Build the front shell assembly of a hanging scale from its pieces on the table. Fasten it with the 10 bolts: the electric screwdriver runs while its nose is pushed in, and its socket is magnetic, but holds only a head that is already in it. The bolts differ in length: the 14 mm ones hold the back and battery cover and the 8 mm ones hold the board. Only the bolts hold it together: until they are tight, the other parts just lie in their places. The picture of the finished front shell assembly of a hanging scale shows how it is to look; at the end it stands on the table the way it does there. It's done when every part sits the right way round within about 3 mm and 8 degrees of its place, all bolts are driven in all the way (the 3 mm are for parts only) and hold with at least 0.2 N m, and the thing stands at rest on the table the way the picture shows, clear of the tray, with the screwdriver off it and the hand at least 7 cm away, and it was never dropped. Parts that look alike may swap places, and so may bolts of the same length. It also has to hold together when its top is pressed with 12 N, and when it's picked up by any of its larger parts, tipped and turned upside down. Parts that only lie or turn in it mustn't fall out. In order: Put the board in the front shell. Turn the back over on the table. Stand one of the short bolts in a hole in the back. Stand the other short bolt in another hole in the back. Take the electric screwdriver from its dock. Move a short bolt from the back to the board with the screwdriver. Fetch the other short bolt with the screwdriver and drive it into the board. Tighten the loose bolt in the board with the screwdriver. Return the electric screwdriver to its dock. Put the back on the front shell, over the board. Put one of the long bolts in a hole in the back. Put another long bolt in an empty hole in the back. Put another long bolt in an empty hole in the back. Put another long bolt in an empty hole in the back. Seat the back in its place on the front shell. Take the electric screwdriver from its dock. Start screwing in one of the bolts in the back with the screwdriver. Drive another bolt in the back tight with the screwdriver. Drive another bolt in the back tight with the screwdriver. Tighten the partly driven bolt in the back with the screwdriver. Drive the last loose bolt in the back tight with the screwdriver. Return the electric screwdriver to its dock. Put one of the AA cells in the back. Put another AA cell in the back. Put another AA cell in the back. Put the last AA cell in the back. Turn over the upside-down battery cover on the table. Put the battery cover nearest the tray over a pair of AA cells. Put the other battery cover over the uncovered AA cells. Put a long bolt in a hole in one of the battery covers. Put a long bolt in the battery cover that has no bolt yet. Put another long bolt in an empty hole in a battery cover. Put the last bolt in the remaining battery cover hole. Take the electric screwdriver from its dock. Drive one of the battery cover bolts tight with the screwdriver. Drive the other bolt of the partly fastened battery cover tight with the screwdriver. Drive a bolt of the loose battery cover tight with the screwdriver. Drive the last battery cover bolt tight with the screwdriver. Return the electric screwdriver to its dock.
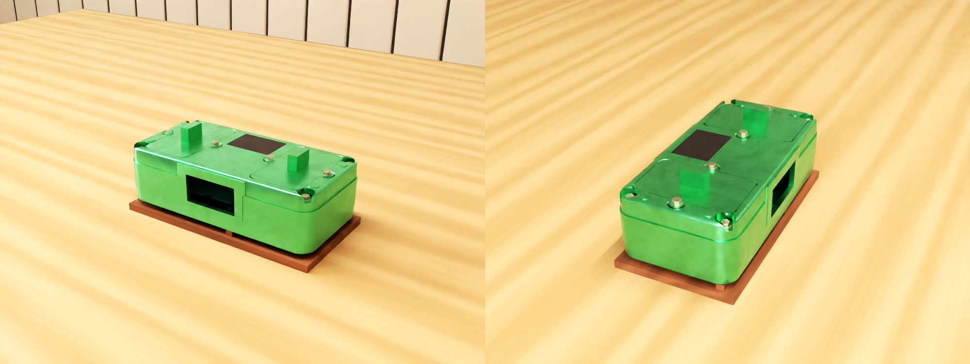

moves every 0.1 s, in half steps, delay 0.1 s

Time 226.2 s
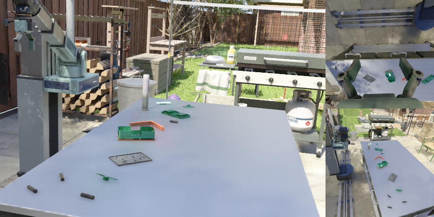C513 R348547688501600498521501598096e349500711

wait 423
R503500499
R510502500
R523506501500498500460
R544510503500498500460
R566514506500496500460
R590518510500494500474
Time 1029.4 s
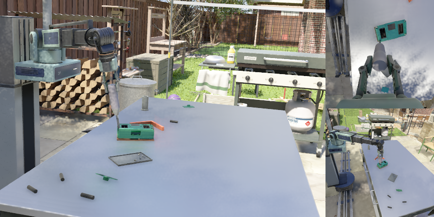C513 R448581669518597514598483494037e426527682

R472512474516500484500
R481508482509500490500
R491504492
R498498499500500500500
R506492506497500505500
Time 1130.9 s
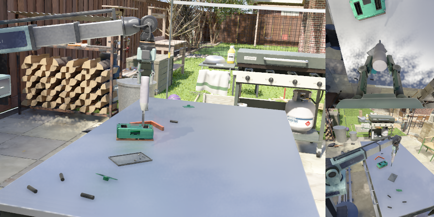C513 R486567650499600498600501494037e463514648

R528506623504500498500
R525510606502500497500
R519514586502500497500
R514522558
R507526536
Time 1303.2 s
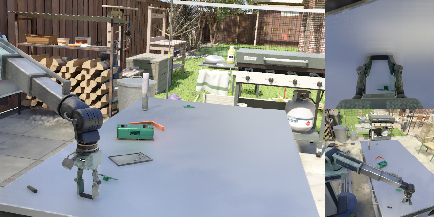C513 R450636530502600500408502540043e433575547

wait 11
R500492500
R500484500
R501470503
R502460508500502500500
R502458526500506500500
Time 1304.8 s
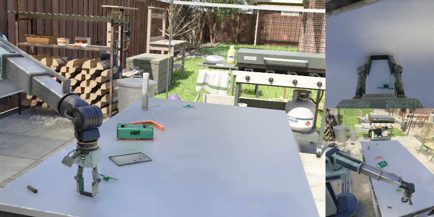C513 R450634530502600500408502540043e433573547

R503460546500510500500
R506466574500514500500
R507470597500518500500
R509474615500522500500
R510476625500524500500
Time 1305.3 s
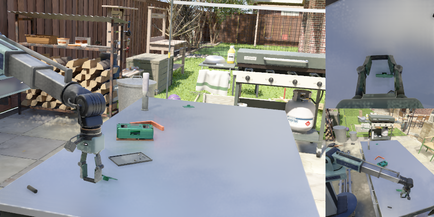C513 R451626541502600500412502547043e433566557

R511478630500524500500
R511478633500524500500
R510480635500526500500
R510480635500526500500
R509482634500526500500
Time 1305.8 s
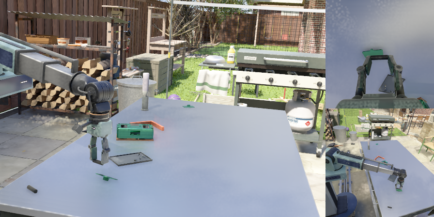C513 R453621568502600499421502561043e433561582

R509484634502526501500
R509486634503526499500
R510486635501526498500
R510484635500524500500
R512484636500524500500
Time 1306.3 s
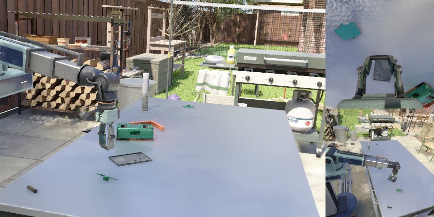C513 R455618596502600499434502575043e433558607

R510486635502524501500
R510488635503526499500
R509486634501526498500
R509486634500526500500
R509486634500526500500
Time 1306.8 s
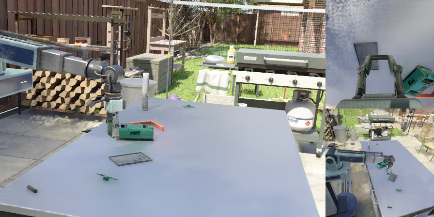C513 R457615625502600499449501586043e433555632

R511486633502526501500
R511488633503526499500
R510488635503526499500
R510490635500526500500
R510492635500524500500
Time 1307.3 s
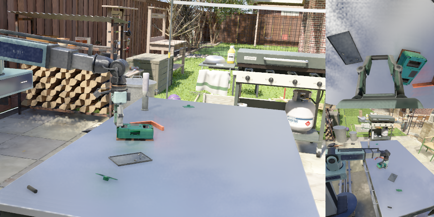C513 R459612653501600500467501594043e434553656

R509496629500524500500
R509500619502522501500
R508506599502518501500
R507512579503514499500
R505520554501510498500
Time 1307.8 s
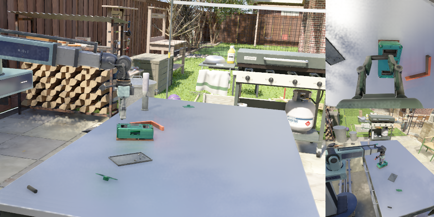C513 R460611679501600499483501599043e436552678

R502526533
R502528516500504500500
R501526506
R499518502
R498512499
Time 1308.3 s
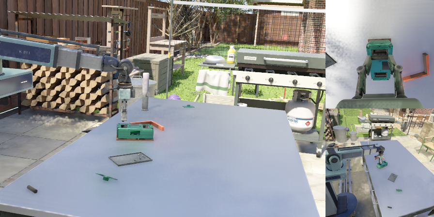C513 R461616687501600500488500599043e437556684

R498506499
hold
R500502500
hold
hold
hold
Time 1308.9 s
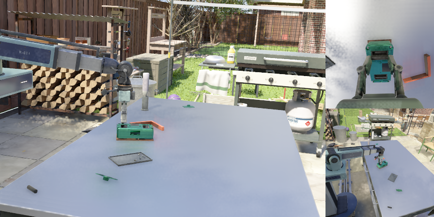C513 R461618687501600500488500599043e437558684

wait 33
R500502500
R500508500
R500516500
R500520500
R499520502
R499518502
R500514500
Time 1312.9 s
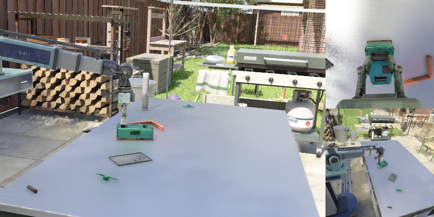C513 R461621687501600500488500599043e437560684

R501510498
hold
hold
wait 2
R501502498
R501504498
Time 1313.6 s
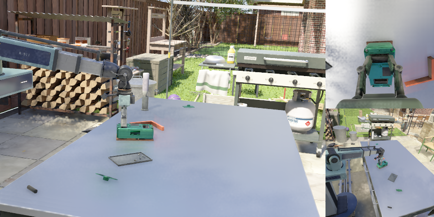C513 R461623687501600500488500599043e437562684

R500506500
R500506500
hold
hold
hold
hold
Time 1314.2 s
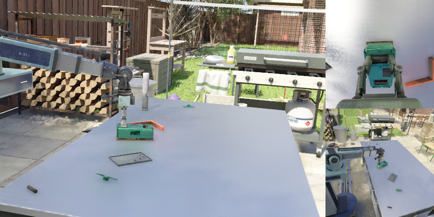C513 R461624686501600500488500599043e437563684

hold
hold
hold
hold
hold
hold
R500500500500500500515
R500500500500500500505
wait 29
R500498500
R500490500
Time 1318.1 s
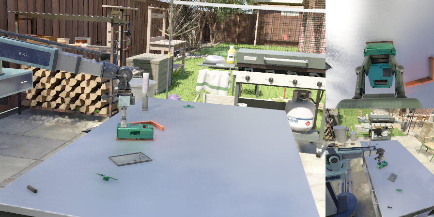C513 R461624686501600500488500599048e437563684

R498480499
R498466496
R495462489500504500508
R490464476500512500500
R483472457500520500500
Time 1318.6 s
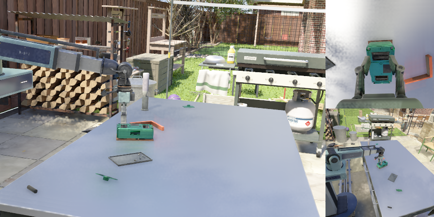C513 R460618685501600500489500599057e436559683

R474482434500530500500
R467490413500540500500
R461496394500550500500
R456500383500554500500
R452504378500556500500
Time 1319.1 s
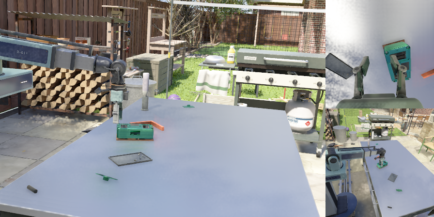C513 R455615669501600500515500599056e431555671

R453506377500558500500
R453506377500558500500
R453506377498558499500
R451506375497558501500
R451508375497558501500
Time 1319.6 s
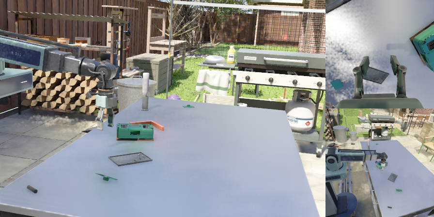C513 R445616643501600501554499584056e422556649

R452510374499558502500
R452510374500558500500
R452510374500558500500
R452510374498558499500
R452510374497558501500
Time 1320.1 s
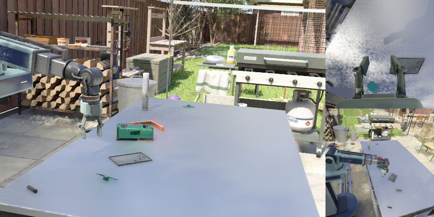C513 R435618616501600501584498554056e413557627

R453510377497558501500
R453510377499558502500
R453510377499558502500
R453510377499558502500
R453508377497558501500
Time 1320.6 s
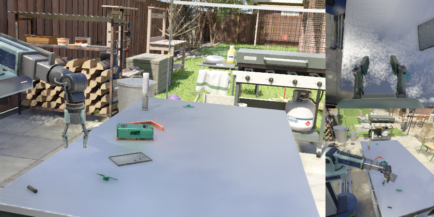C513 R426620590501600500599499514056e406559606

R453508377497558501500
R454510375498558499500
R454512375500558500500
R453512377500556500500
R452510381499556502500
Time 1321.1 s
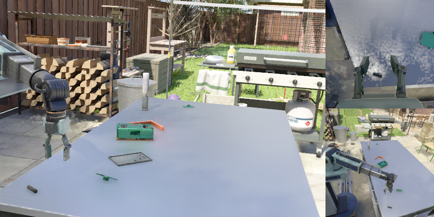C513 R416623563502600500596498472056e399561583

R454508389499552502500
R462508402497546501500
R468508418497538501500
R478506437497530501500
R481504453499522502500
